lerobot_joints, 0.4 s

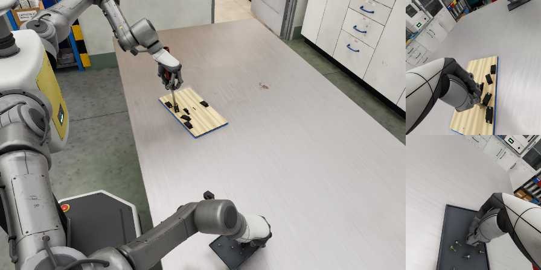R joints 23 87 -49 114 44 -40 59, 578 -486 6, 0 4 -100, 100 -5 0, 0, tips 19 45 122, 20 57 123, 7 48 70, -11 46 62. L joints 79 79 -91 141 54 -46 55, 509 177 123, -4 1 -100, -76 64 4, 1, tips 17 -40 133, 26 -47 131, 9 -68 136, -12 -47 60. Torso joints 611. Base. Camera 327 -848 794, 22 70 -67, 95 -30 0
{"right_j1.pos": 23.2, "right_j2.pos": 86.7, "right_j3.pos": -48.6, "right_j4.pos": 113.8, "right_j5.pos": 44.1, "right_j6.pos": -39.7, "right_j7.pos": 59.0, "right_grip.pos": 0, "right_thumb_x.pos": 18.7, "right_thumb_y.pos": 45.0, "right_thumb_z.pos": 122.2, "right_index_x.pos": 19.6, "right_index_y.pos": 56.8, "right_index_z.pos": 122.9, "right_middle_x.pos": 7.3, "right_middle_y.pos": 48.3, "right_middle_z.pos": 69.5, "right_ring_x.pos": -10.6, "right_ring_y.pos": 46.2, "right_ring_z.pos": 62.0, "left_j1.pos": 79.4, "left_j2.pos": 79.3, "left_j3.pos": -90.6, "left_j4.pos": 141.4, "left_j5.pos": 53.5, "left_j6.pos": -45.8, "left_j7.pos": 55.1, "left_grip.pos": 1, "left_thumb_x.pos": 16.9, "left_thumb_y.pos": -40.3, "left_thumb_z.pos": 133.4, "left_index_x.pos": 25.7, "left_index_y.pos": -46.9, "left_index_z.pos": 130.9, "left_middle_x.pos": 8.8, "left_middle_y.pos": -68.3, "left_middle_z.pos": 135.6, "left_ring_x.pos": -11.6, "left_ring_y.pos": -46.6, "left_ring_z.pos": 60.1, "t1.pos": 610.8, "forward.pos": 0.0, "left.pos": 0.0, "turn_left.pos": 0.0}

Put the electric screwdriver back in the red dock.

{"right_j1.pos": 23.1, "right_j2.pos": 86.5, "right_j3.pos": -48.6, "right_j4.pos": 113.6, "right_j5.pos": 43.9, "right_j6.pos": -39.6, "right_j7.pos": 59.0, "right_grip.pos": 0, "right_thumb_x.pos": 16.7, "right_thumb_y.pos": 49.8, "right_thumb_z.pos": 121.0, "right_index_x.pos": 19.9, "right_index_y.pos": 53.3, "right_index_z.pos": 121.4, "right_middle_x.pos": 7.3, "right_middle_y.pos": 47.9, "right_middle_z.pos": 69.6, "right_ring_x.pos": -10.6, "right_ring_y.pos": 45.6, "right_ring_z.pos": 62.2, "left_j1.pos": 79.8, "left_j2.pos": 79.5, "left_j3.pos": -90.5, "left_j4.pos": 141.6, "left_j5.pos": 54.1, "left_j6.pos": -46.0, "left_j7.pos": 54.9, "left_grip.pos": 0, "left_thumb_x.pos": 17.9, "left_thumb_y.pos": -79.3, "left_thumb_z.pos": 113.4, "left_index_x.pos": 21.0, "left_index_y.pos": -39.5, "left_index_z.pos": 125.9, "left_middle_x.pos": 4.1, "left_middle_y.pos": -37.6, "left_middle_z.pos": 117.7, "left_ring_x.pos": -11.2, "left_ring_y.pos": -45.6, "left_ring_z.pos": 60.8, "t1.pos": 611.0, "forward.pos": 0.0, "left.pos": 0.0, "turn_left.pos": 0.0}
